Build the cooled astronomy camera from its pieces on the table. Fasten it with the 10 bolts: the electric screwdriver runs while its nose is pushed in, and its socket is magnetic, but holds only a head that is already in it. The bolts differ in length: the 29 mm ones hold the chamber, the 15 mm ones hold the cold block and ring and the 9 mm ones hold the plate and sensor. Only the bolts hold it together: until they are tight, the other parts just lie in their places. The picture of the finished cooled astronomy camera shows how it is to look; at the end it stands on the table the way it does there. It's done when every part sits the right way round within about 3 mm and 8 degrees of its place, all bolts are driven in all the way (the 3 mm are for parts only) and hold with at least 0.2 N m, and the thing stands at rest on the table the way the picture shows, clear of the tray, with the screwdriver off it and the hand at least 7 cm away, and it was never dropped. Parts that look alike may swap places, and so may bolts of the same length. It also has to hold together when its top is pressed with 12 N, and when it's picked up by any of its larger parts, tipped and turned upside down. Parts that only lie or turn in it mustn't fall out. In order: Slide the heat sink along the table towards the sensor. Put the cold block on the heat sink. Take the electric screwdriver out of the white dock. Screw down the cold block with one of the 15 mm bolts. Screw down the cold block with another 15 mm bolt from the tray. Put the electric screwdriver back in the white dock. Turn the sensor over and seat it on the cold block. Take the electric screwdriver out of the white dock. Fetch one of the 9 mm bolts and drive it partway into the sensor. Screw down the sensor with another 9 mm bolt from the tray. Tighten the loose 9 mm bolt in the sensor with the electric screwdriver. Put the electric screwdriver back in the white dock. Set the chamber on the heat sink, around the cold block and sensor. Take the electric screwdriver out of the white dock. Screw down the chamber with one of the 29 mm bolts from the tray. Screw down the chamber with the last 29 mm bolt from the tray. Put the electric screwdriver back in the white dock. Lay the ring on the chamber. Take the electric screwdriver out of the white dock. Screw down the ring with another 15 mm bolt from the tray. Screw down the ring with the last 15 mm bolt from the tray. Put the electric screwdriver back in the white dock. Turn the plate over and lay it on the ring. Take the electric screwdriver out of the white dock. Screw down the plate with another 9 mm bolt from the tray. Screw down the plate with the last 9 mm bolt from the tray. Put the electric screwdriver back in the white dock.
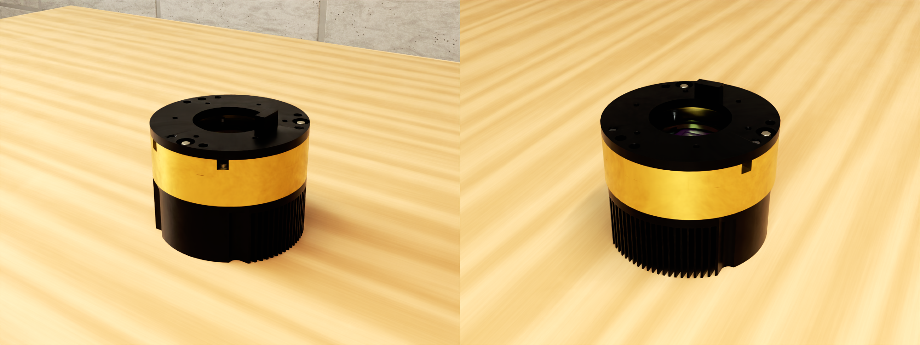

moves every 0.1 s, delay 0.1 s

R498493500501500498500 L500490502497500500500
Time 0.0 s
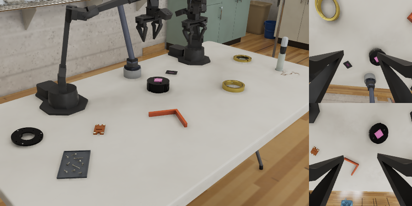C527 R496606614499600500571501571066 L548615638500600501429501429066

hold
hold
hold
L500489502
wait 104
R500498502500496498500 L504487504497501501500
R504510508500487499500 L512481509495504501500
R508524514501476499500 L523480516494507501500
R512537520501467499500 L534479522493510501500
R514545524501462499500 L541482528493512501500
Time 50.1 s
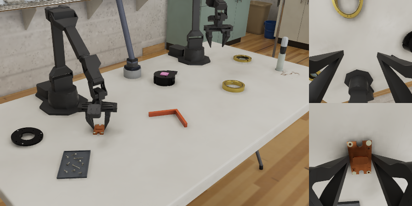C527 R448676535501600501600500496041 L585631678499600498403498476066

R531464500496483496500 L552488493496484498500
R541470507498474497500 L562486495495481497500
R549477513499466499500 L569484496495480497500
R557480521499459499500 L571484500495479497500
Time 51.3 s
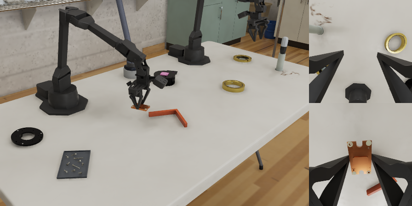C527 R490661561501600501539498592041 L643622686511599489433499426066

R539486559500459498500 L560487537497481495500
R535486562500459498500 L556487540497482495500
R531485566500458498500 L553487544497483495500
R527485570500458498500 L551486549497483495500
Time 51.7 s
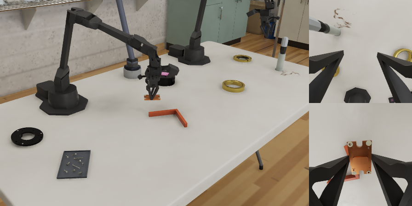C527 R501659579501600502493498600041 L660620698517598489448500415066

R523485573500458498500 L550486553498483495500
R521484575500459498500 L544487550498484495500
R518484576500459498500 L536488545499486495500
R514484575500459498500 L527489535499489496500
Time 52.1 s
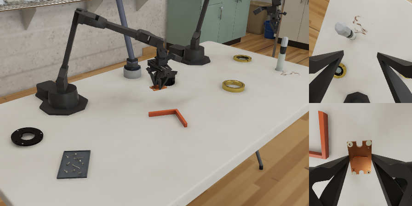C527 R508656600500600502450498586041 L674617713522597491464500407066

R509486573500460498500 L519490526
R505489568500463497500 L512491516499496497500
R502493562501468497500
R500496551501475497500 L504493503499499498500
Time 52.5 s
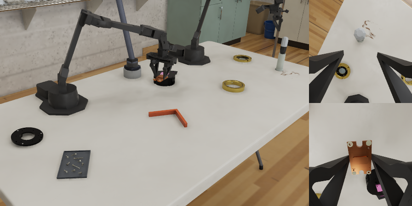C527 R510654622499600502418498558041 L680616721525597493471500404066

R500499539501481497500
R498503525501488498500
R497504513500493499500
R498502506
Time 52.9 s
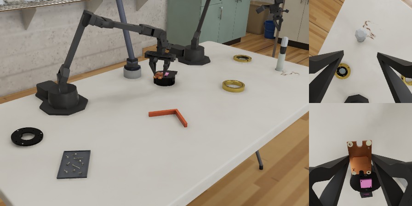C527 R509656633499600502408499540041 L680616721525597493471500404066

hold
hold
hold
hold
hold
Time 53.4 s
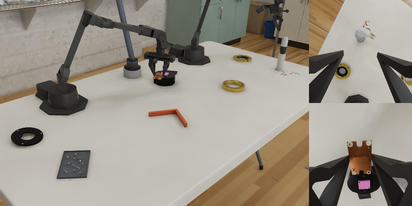C527 R508657634499600502408498539041 L680616721525597493471500404066

hold
R501496502
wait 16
R502495504
R505493513
R508491522
R511490530501500498500
R511492535
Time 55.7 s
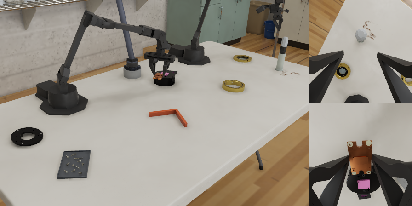C527 R508657636499600502408498539041 L680616721525597493471500404066

R512494538
R512495540
R512494541
R512493541
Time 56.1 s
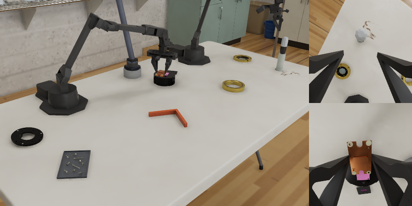C527 R512658646499600502408498539041 L680616721525597493471500404066

R511494539
R510496535501499498500
R509498527
R507499518
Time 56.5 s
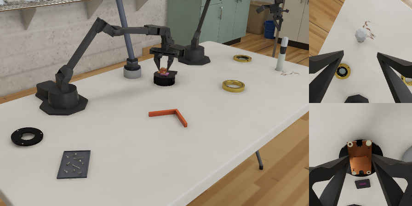C527 R515659658499600502408498539041 L680616721525597493471500404066

R504502509
R501502503501500499500
R500500501
hold
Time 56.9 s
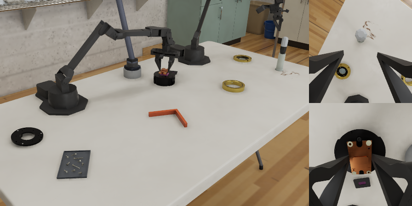C527 R516661662499600502408498538041 L680616721525597493471500404066

hold
hold
R502492502501500498500
hold
hold
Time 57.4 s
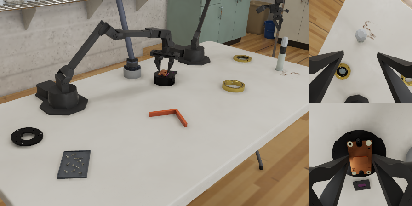C527 R515663661498600501408498538041 L680616721525597492471500404066

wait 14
R502491502
R503489502
R504488503
R505488503
R506489502
hold
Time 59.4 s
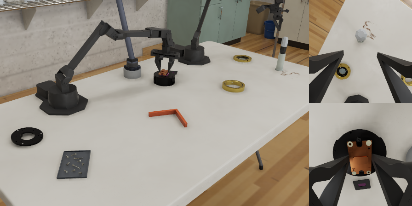C527 R516662662498600501408498538041 L680616721525597492471500404066

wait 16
R504490501
R503491502
R503492502
R502493502
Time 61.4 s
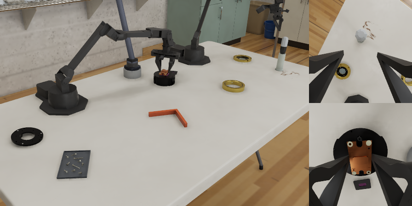C527 R516663662498600501408498538041 L680616721525597492471500404066

R502494502
hold
R502494502
hold
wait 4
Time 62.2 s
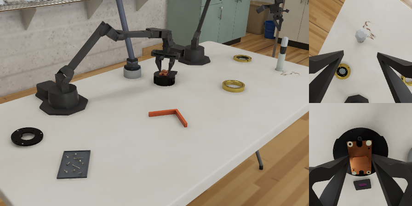C527 R516663662498600501408498538041 L680616721525597492471500404066

hold
hold
hold
hold
hold
hold
hold
hold
hold
R502492503
hold
R502493503
hold
R501493503
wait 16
R501492503501500498514
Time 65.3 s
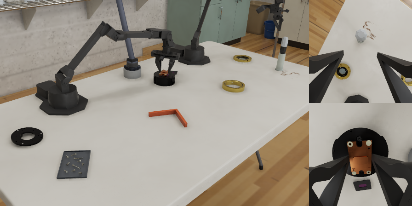C527 R516664662498600501408498539041 L680616721525597492472500404066

R501492503501500498509
hold
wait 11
R502483503502500497500
R503465503503500495500
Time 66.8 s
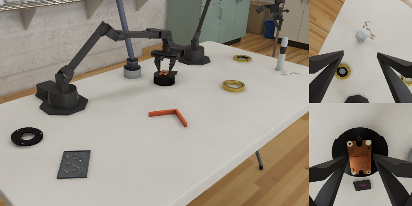C527 R516664662498600501408498539050 L680616721525597492472500404066

R503450503504500494510
R502438503
R501438502503500495500
R500450501502500497500
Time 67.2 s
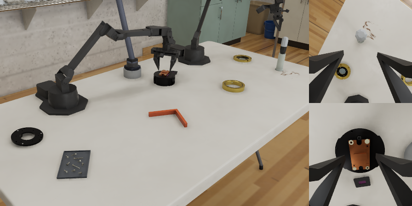C527 R516658662498600501408498538060 L680616721525597492472500404066

R500463501501500499500
R500470502
R500478502
R500486502
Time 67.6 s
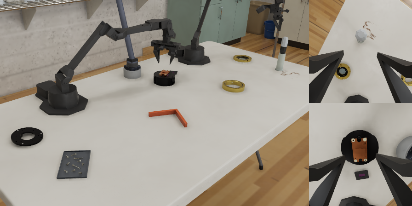C527 R516649662498600501408498538060 L680616721525597492472500404066

hold
hold
hold
hold
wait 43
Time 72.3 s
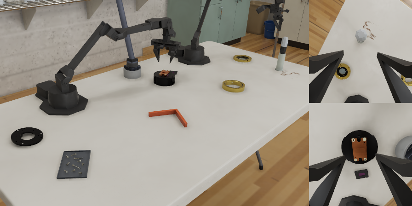C527 R515648662498600501408497538060 L680616721525597492472500404066

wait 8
R503487496501502498506 L498491500
R509477484502506496500 L495487499499500496500
R516472468503512495500 L493484498
R524471452503517494500 L492484497
R527470441503521494500
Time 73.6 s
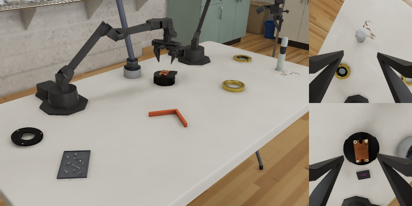C527 R517649659497600501409497542066 L680617721524597493472500404066

R527470433503522494500
R525473428502523494500
R522474426502524494500
R519475426502524494500
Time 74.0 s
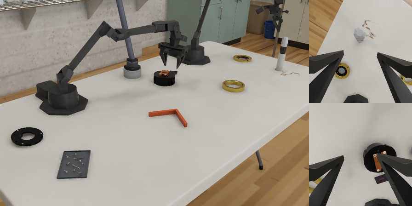C527 R525648640498600501421498562066 L679617721524597493472500404066

R516475426502524494500
R513476425501524494500
R510476424501525494500
R506476423501525494500
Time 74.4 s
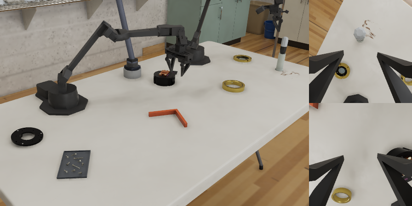C527 R530648618499600502440498580066 L679617721524597493472500404066

R501476423501525494500
R496476424500525494500
R493478425500525494500
R489478426500525494500
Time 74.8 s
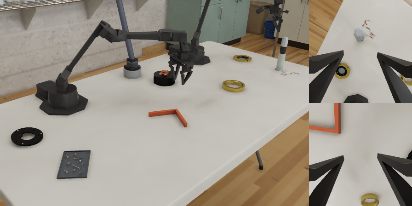C527 R531648594499600502463498593066 L679617721524597493472500404066

R485478425500525494500
R481477425499525494500
R479477426499525494500
R476478428499525495500
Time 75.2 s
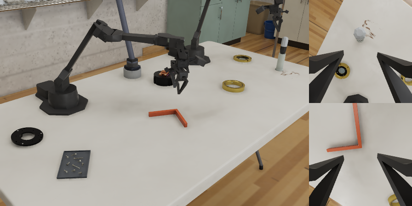C527 R527649572500600502489498599066 L679617721524597493472500404066

R474478428499526495500
R470478428499527495500
R467478430498527495500
R463479433498527494500
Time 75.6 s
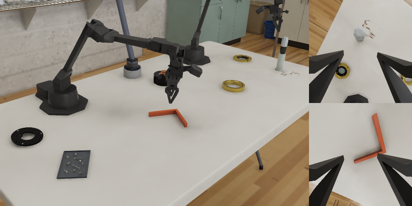C527 R519649550500600502516498599066 L679617721524597493472500404066

R459480435497527495500
R455482437497527495500
R451483438497526495500
R448483441497526495500
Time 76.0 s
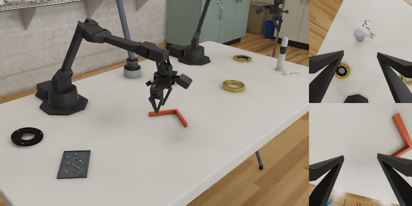C527 R507650529500600501544499590066 L679617721524597493472500404066

R445482444497527495500
R444481448497527496500
R444482452497527496500
R443483455496527496500
